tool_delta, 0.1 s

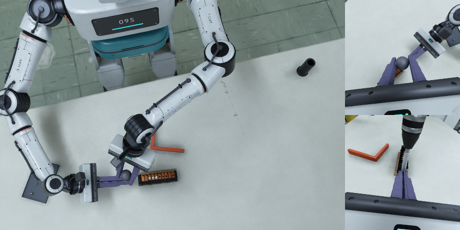R -159 1222 109, 85 51 10, 12 0 -99, 3. L -143 1068 105, -23 88 -40, -90 -4 44, 35. Base. Camera 1278, 1 96 28, 100 -1 0

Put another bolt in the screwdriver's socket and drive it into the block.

R501500500500501500498 L501501497500500500490 B500500500
